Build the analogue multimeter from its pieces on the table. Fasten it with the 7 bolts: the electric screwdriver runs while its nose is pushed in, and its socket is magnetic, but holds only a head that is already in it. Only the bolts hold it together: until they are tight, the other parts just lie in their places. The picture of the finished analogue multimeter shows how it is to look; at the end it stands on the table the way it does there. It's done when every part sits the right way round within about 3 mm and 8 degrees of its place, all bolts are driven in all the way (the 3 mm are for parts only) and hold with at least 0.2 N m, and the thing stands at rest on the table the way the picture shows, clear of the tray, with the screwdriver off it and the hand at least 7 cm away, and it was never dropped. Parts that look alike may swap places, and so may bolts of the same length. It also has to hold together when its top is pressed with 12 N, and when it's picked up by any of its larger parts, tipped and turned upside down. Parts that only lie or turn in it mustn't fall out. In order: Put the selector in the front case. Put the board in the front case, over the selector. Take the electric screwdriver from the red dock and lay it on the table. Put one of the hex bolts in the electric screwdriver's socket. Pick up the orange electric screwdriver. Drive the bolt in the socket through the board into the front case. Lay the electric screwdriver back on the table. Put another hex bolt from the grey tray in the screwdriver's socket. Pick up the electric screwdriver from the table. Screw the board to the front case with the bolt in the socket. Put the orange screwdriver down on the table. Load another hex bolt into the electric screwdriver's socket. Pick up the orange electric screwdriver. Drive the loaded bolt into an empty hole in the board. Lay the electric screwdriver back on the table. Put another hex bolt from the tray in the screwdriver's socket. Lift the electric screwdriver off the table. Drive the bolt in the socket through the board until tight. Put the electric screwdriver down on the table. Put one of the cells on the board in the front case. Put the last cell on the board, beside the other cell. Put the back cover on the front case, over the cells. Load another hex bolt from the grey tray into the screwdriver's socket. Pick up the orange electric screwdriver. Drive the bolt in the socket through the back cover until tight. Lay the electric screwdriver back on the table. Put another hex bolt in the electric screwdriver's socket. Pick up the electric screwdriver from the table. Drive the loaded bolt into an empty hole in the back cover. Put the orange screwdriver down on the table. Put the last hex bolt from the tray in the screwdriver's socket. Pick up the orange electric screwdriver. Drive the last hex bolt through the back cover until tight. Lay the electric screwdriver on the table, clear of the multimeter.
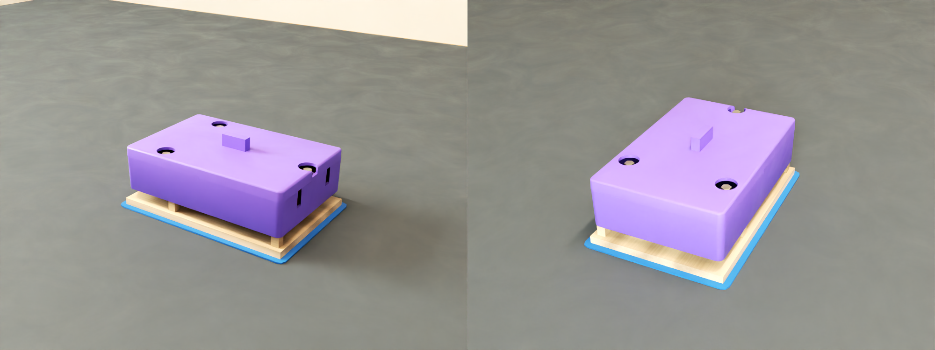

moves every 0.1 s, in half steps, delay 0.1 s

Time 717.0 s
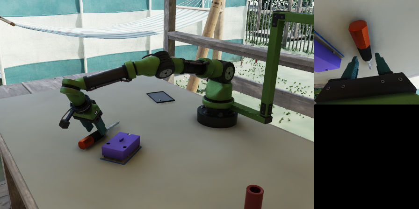C520 R443625527524587544412500547050e502561526

R500526498
R500518500
R500508500
hold
R500500500500500500460
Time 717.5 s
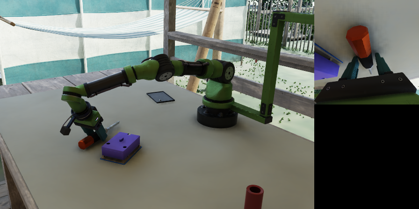C520 R443630527524587544412500548050e502563525

R500500500500500500460
R500500500500500500460
hold
R500500500500500500464
R500500500
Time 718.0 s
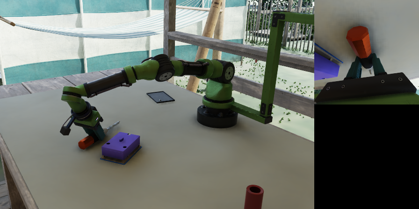C520 R443630527524587544412500547033e502564525

hold
hold
hold
hold
hold
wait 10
